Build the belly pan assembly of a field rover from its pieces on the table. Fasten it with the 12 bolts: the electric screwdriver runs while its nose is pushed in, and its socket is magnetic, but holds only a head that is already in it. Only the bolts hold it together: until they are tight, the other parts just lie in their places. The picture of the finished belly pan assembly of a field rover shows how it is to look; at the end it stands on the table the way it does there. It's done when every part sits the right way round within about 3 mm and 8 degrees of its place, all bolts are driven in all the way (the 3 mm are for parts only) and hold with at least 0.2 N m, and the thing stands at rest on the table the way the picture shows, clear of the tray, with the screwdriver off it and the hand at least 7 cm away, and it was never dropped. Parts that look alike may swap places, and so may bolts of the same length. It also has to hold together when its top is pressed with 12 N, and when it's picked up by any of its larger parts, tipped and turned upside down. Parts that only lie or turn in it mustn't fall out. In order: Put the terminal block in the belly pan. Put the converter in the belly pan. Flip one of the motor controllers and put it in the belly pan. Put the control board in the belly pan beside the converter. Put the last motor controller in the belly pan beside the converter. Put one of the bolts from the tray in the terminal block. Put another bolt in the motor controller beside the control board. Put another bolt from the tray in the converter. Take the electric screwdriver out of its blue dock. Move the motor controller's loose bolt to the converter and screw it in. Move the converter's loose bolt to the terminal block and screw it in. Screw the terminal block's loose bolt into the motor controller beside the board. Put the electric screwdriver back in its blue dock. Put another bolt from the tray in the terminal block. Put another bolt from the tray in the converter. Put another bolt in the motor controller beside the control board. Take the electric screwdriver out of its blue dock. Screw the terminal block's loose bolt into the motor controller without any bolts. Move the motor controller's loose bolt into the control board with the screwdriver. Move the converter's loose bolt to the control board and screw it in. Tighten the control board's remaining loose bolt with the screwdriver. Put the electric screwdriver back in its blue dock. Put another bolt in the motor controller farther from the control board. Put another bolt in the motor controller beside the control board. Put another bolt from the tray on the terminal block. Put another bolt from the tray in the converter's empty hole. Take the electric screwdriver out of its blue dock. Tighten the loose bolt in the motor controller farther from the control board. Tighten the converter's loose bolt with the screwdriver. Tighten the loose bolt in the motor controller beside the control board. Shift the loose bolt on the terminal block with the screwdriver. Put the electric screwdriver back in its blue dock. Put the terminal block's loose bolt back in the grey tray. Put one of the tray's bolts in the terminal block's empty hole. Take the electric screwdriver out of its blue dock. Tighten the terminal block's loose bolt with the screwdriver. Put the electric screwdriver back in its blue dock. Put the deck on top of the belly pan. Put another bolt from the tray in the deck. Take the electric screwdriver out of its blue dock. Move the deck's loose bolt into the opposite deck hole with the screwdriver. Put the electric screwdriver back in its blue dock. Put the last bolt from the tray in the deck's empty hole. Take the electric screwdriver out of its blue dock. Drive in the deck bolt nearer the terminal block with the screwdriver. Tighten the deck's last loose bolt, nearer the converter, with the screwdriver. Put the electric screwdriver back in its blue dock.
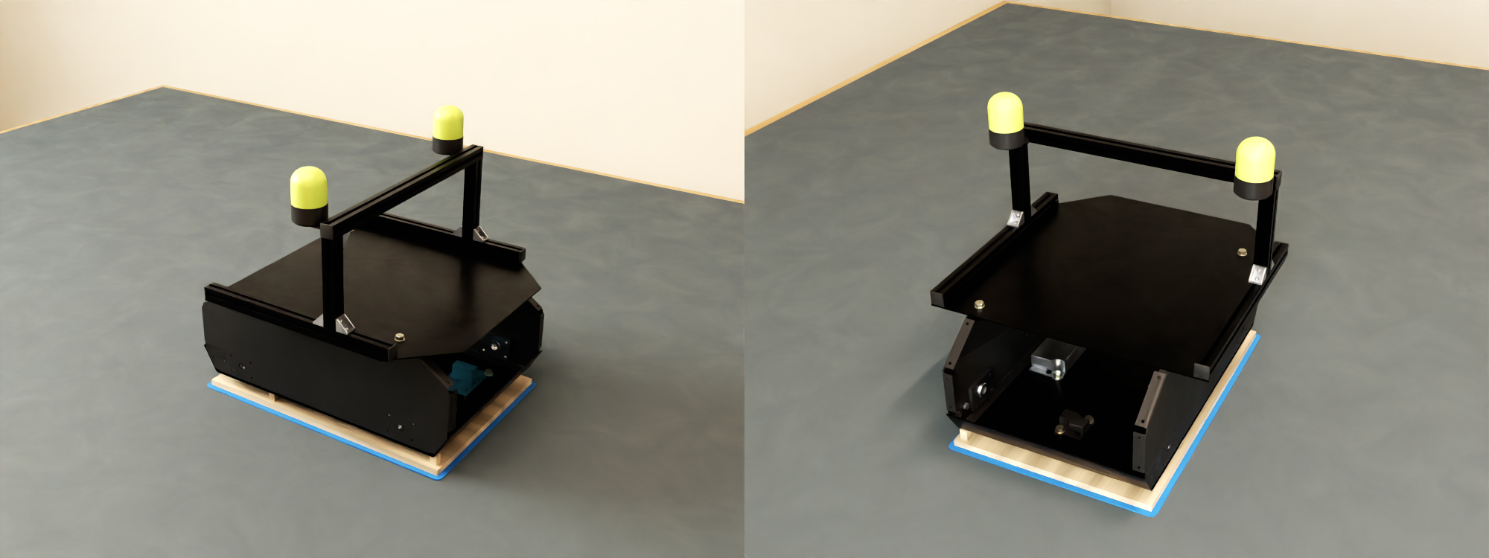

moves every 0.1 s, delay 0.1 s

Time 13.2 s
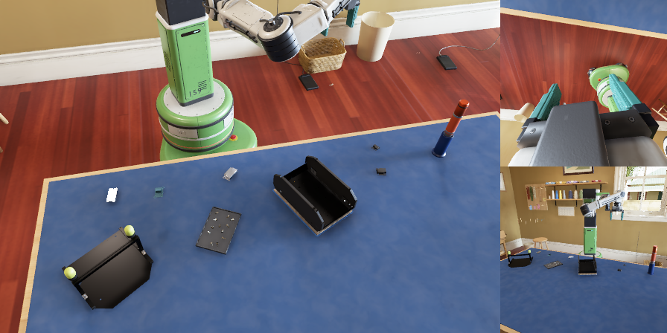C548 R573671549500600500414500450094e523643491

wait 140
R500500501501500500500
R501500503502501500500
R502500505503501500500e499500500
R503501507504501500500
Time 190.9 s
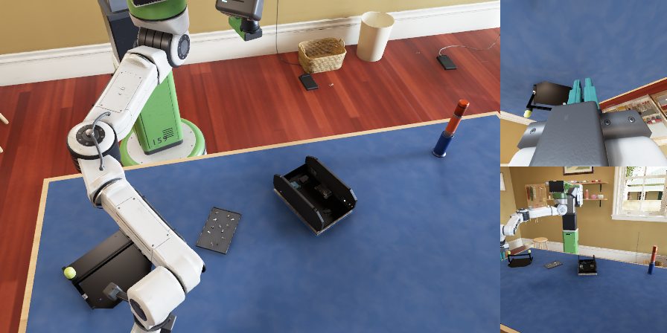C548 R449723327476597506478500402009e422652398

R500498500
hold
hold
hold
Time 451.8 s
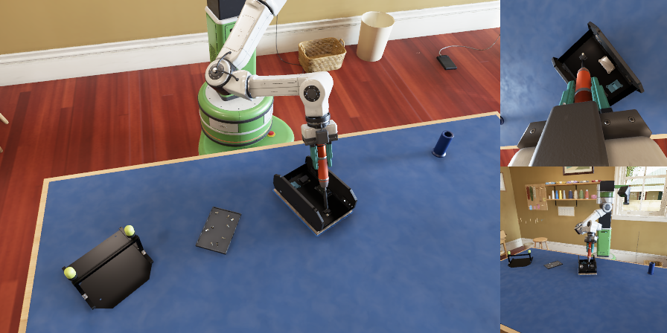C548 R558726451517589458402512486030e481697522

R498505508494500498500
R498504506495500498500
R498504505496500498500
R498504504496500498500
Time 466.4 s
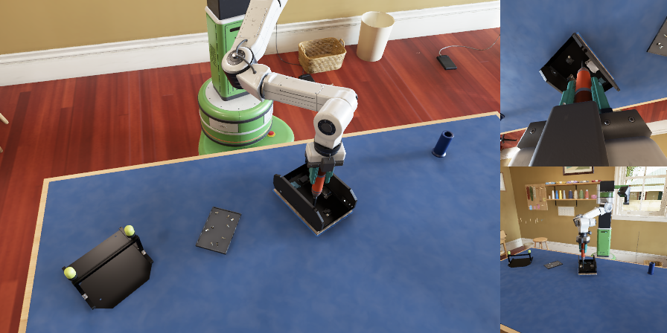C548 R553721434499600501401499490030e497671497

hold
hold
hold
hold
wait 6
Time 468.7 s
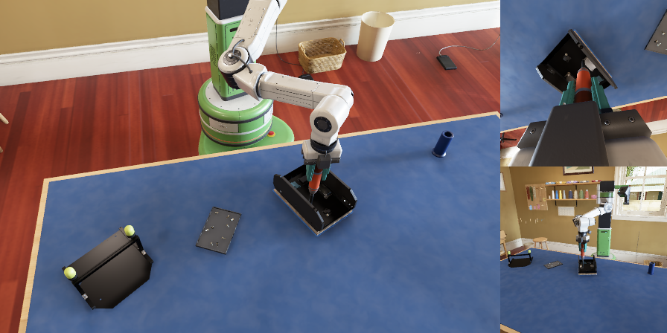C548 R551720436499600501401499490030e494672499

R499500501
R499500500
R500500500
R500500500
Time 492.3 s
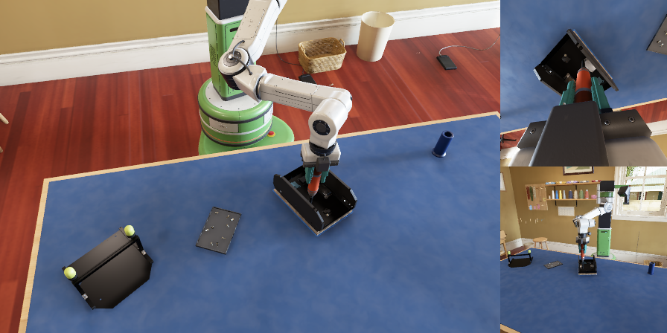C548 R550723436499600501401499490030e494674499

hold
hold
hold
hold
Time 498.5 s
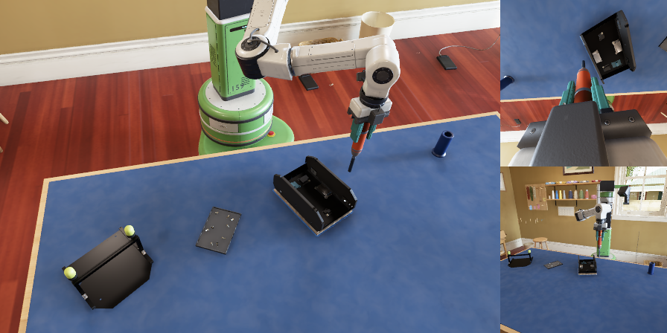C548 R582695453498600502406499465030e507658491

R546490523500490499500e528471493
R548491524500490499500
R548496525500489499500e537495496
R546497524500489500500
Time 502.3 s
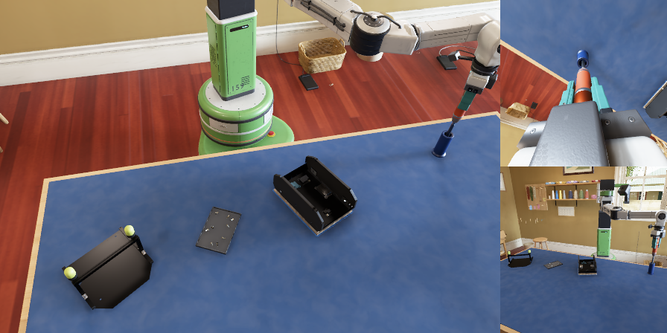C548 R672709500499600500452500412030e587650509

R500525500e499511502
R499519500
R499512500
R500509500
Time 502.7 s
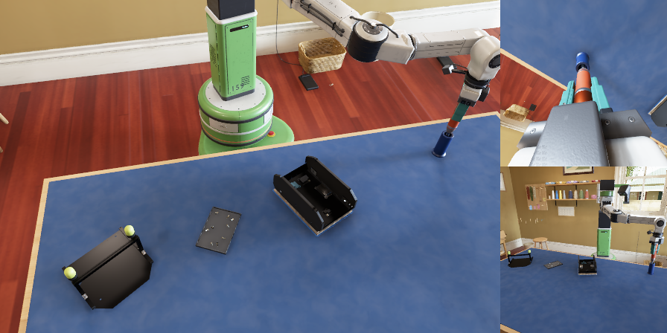C548 R672720500499600500452500413030e587656510

R500510500
R500510500
R500508500
R499505500
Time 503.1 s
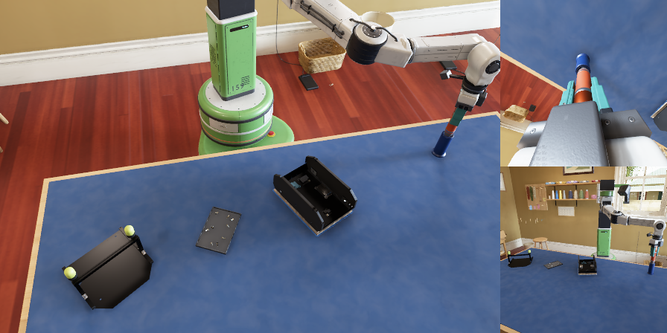C548 R672724500499600501452500412030e587659511

hold
hold
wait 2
R499501499499500501520
hold
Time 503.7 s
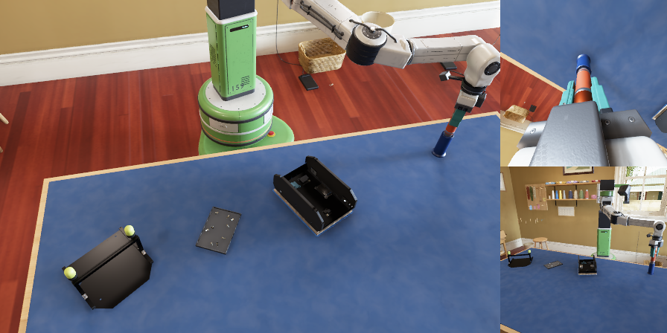C548 R672725500500600501452501412030e587660511

hold
hold
R499500500500500500500
hold
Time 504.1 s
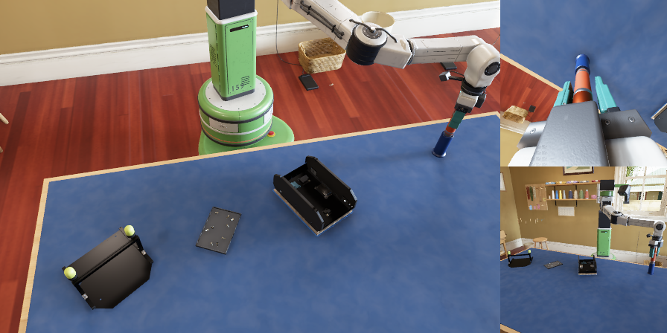C548 R672725500500600500452500412048e587660511

hold
hold
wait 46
R500496500
R500486500
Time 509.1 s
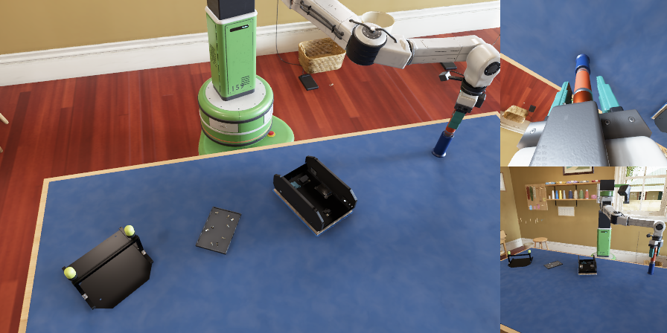C548 R672725500500600500452500412050e587660511

R500473500
R500463501e499479495
R500459502
R500460502
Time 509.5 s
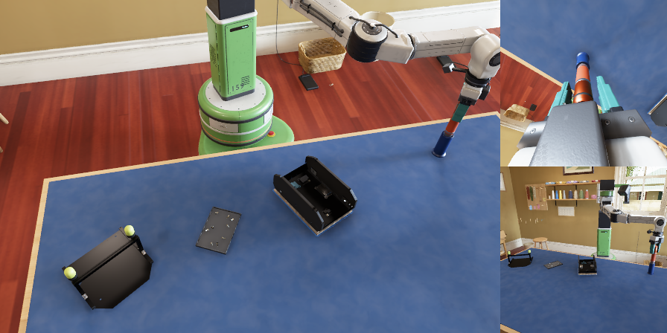C548 R672715500500600500452500412050e587655509

R500467501
R501474500
R500484500
hold
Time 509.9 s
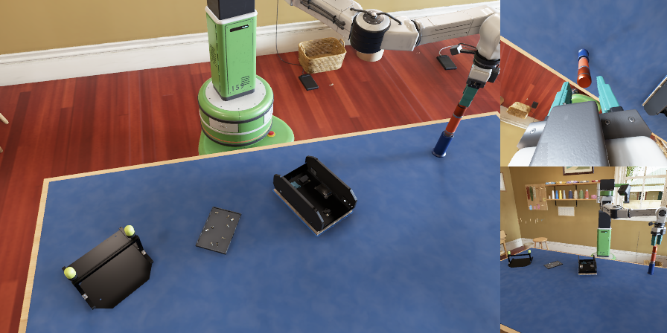C548 R672701501500600500452500412050e587648508

R500498500
hold
hold
hold
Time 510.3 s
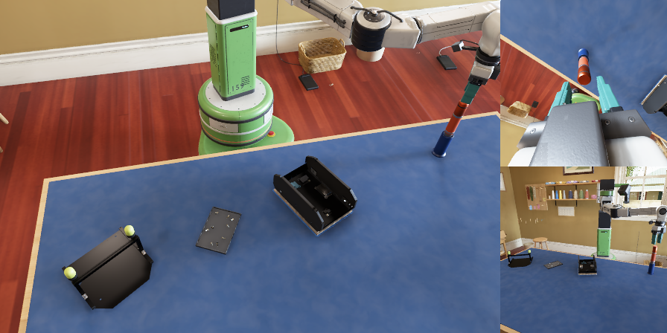C548 R672699501500600500452500412050e587647508

B500499500
B501494500
B502488500
B502481500
B503475500
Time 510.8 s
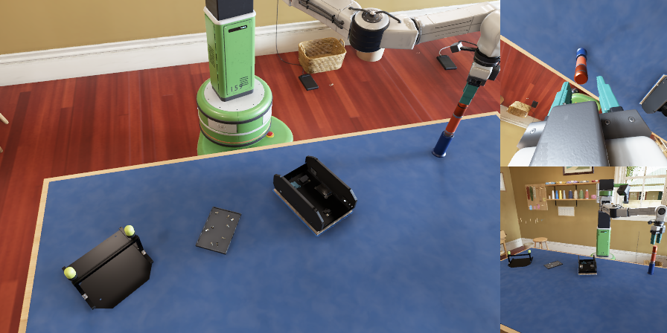C548 R669699498500600500452500412050e582647505

B504469500
B504462500
B505456500
B506451499
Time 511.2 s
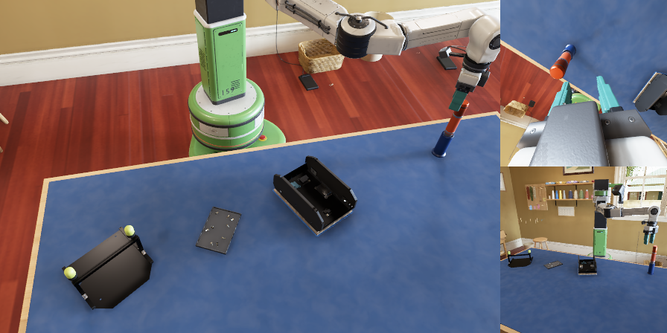C548 R658699491500600500452500412050e573647499

B507447499
B507443500
B507439500
B507436499
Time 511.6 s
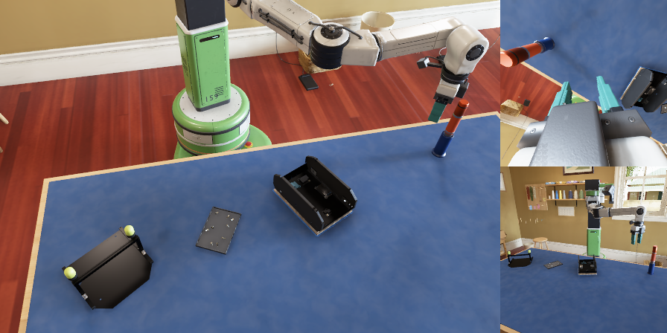C548 R636699476500600500452500413050e547647482

B508433499
B509431500
B508430500
B508430499
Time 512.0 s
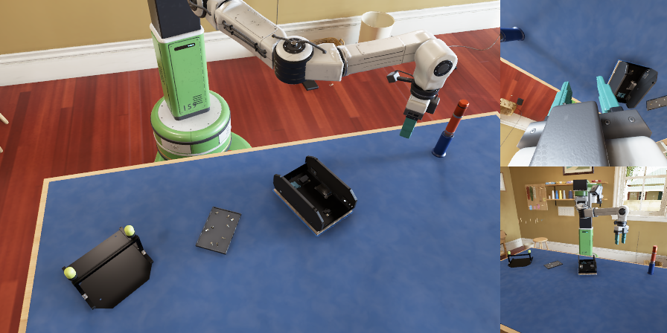C548 R613699461500600500451500413050e528647469

B508430499
B508431500
B508433500
B508435499
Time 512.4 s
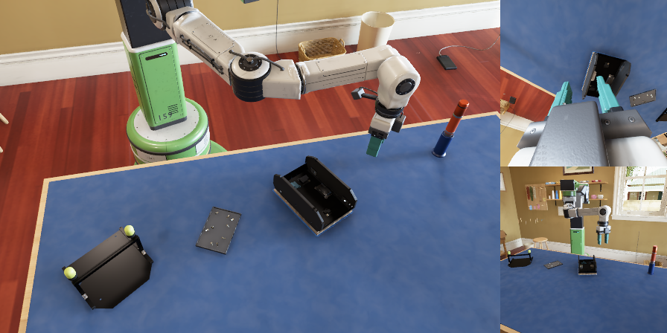C548 R583699441500600500451500413050e495647448

B508438499
B507442500
B506446500
B506450499
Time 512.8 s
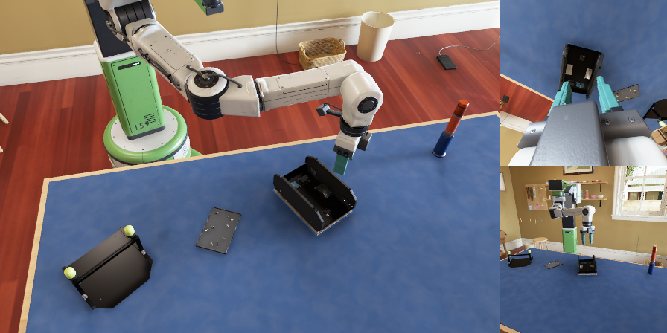C548 R561699426500600501451500413050e473647433

B506455499
R500500500 B505461500
B504467500
B503473500
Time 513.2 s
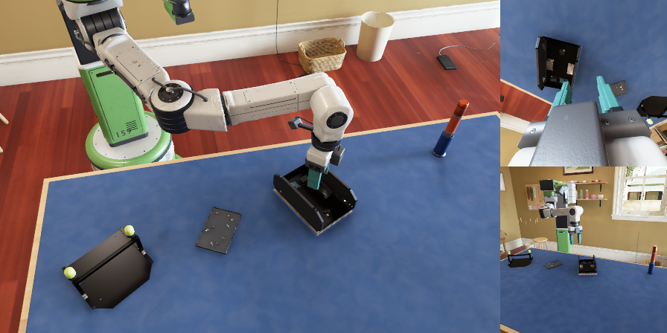C548 R544699415500600501451500413050e457647423

B502480500
B502486500
B501493500
hold
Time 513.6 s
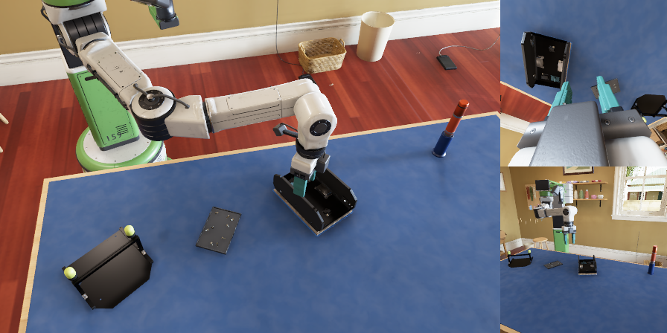C548 R537699411500600501451500413050e452647419

hold
hold
hold
hold
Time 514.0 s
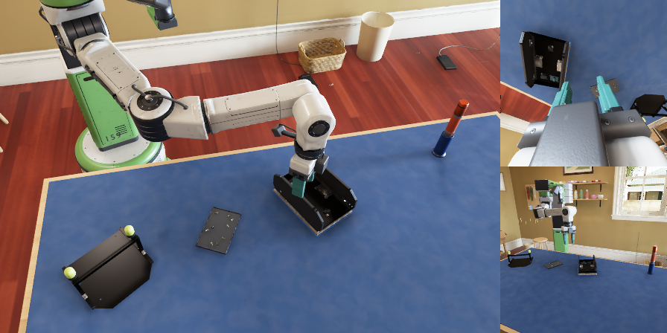C548 R537699411500600501451500413050e452647419

hold
hold
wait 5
R500503500
R500509500
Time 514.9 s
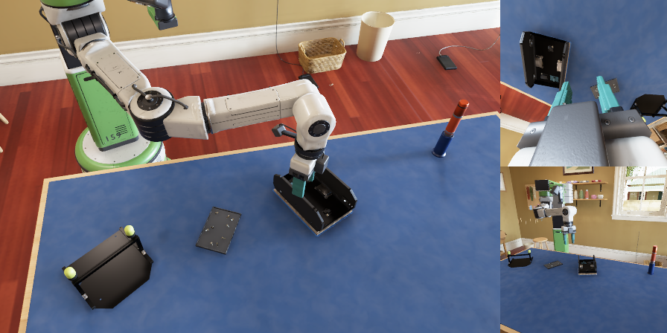C548 R537699411500600500451500413050e452647419

R500517500e500518500
R500522500e500526499
R499527501e500530499
R500529501e500531499
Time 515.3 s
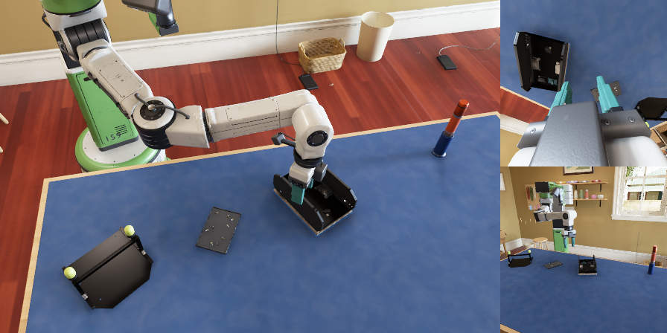C548 R537709411500600501451500413050e452657419

R500533500e500533499
R500533500e500534498
R500531500e500532497
R500527500e500529497
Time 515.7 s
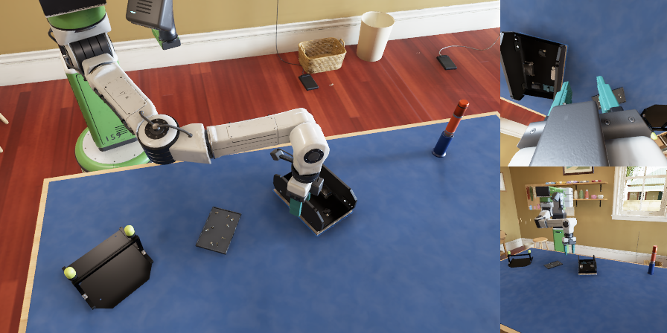C548 R537722411500600501451500413050e452667420

R500522500e501524496
R500516500e501518496
R500509500e501511496
hold
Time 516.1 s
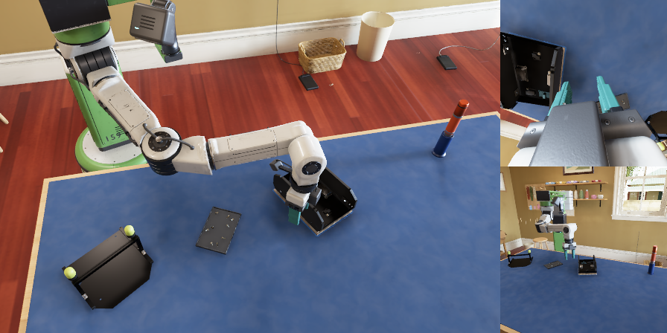C548 R537731411500600500451500413050e452677420

hold
hold
hold
hold
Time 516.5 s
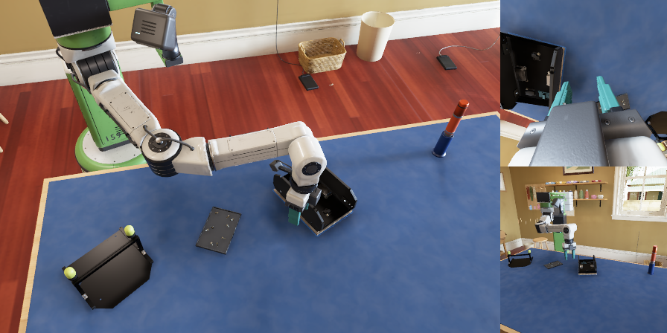C548 R537731411500600500451500413050e452678420

hold
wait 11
R497501500499496499460
R491503499496488498500
R484506498492480497500
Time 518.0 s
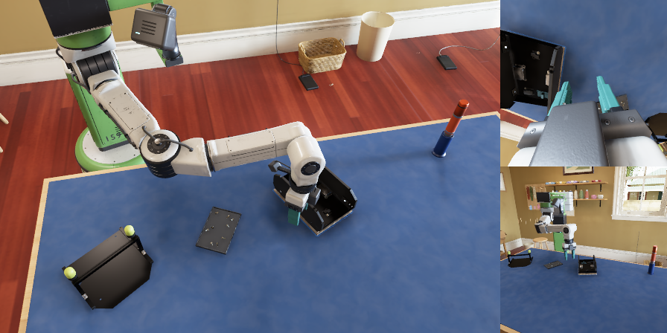C548 R536731410501600498458499409050e449679418

R479509498489475497500
R477510498488472497500e466507481
R478510498488471498500
R478509498487471499500
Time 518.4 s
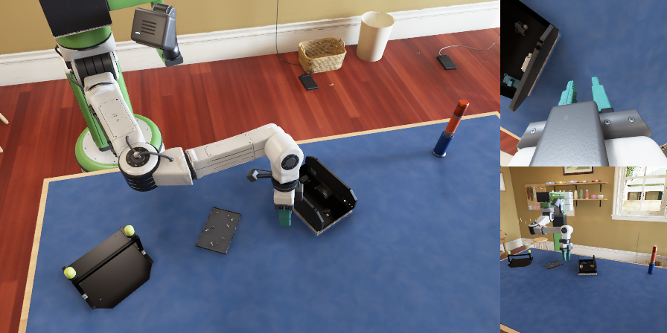C548 R528735409509598485491485401028e439682411

R479509498486472501500
R480507498485472502500e474496489
R480507498485473503500
R479507497485473504500
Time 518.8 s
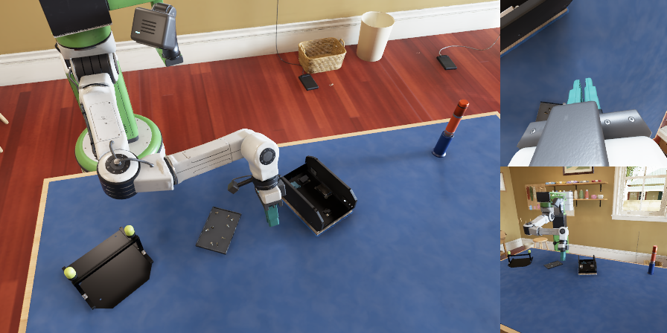C548 R519739409517594469532465412010e427683406

R480508498484473504500e479492492
R480507499483474505500
R480506500482475507500
R481506500482476508500
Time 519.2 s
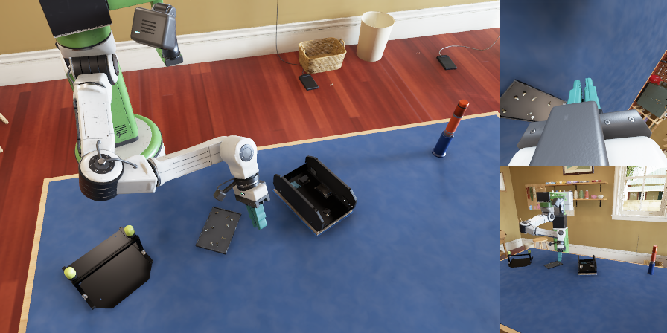C548 R510742408526586456565451442010e417679402

R482506500481476508500
R481506500481477509500e494485497
R481507501480478510500
R481507501479479511500
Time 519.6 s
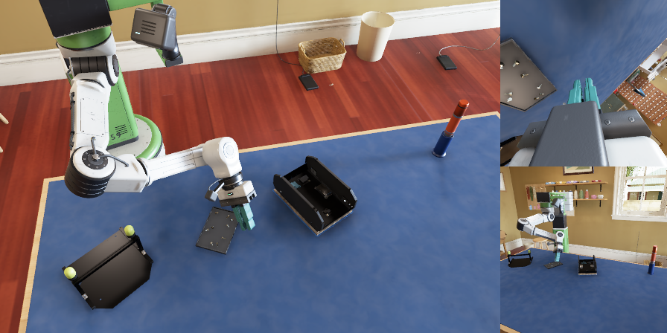C548 R501745408534573442586451489010e412673400

R481506502479480512500
R481506502479481513500e504494501
R481506502478482514500e498510500
R481508503478483514500e491526500
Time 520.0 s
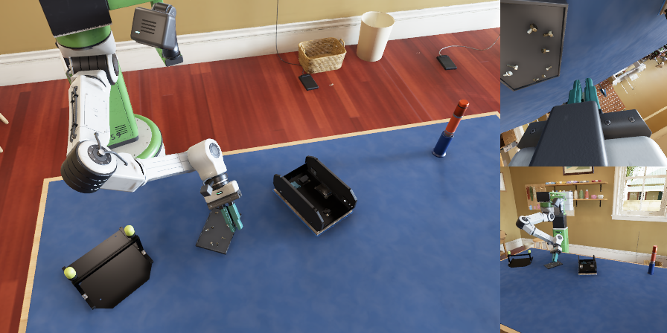C548 R494747408540562432591467524010e413670401

R480512503478484514500e486534501
R481513501481487513500e485531502
R483519499487492509500e485530503
R487517498492496505500e488523502
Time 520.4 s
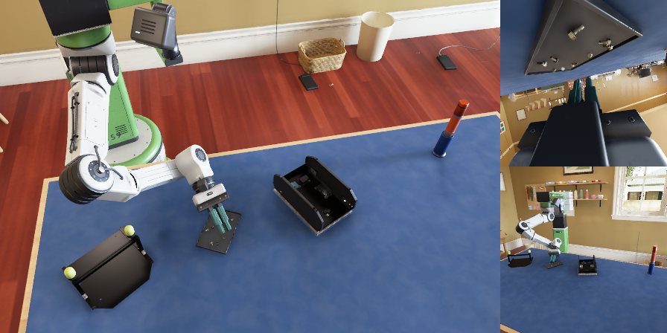C548 R485754409545548425587497550010e407684401

hold
R499502500
hold
hold
hold
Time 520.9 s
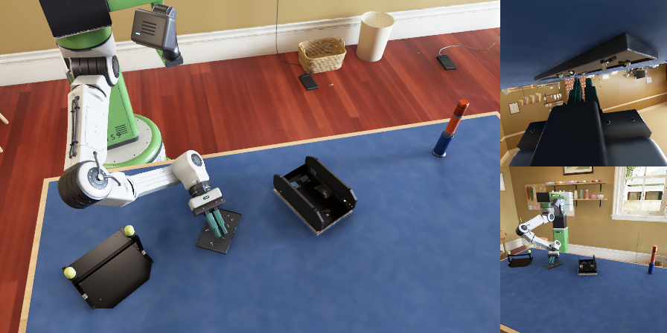C548 R483756409545547424586500551010e406687401

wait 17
R498499499e495502500
R493499496e485507500
R489499493500501500500e475511501
R487500492e471514503
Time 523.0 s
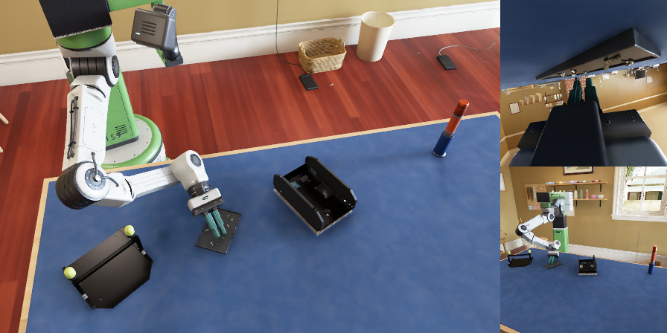C548 R482756408545547424586500551010e403688401

R487501493500501500500e472513504
R488503495e478512503
R492502496e484510503
R496504499e489511504
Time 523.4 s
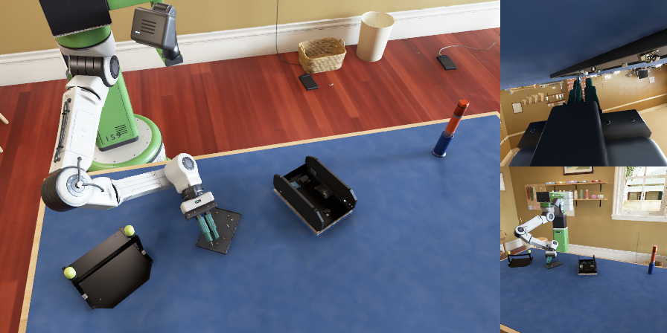C548 R477756405544547423587500550010e390695403

R499504500e493511505
R500505500e494512505
R500504500e493512505
R500503500e493511505
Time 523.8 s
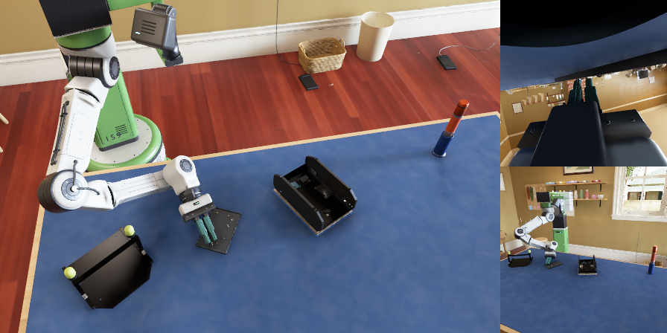C548 R476758405544547423587501550010e387700405

R500502500
Re497505502
hold
hold
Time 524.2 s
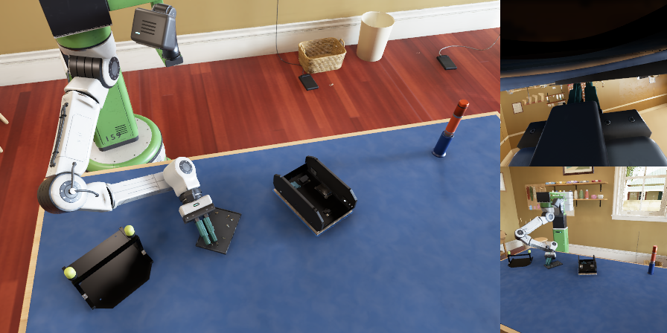C548 R476759404544547423587500549010e385702406

hold
hold
hold
R500501501
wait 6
R500501500500500500490
hold
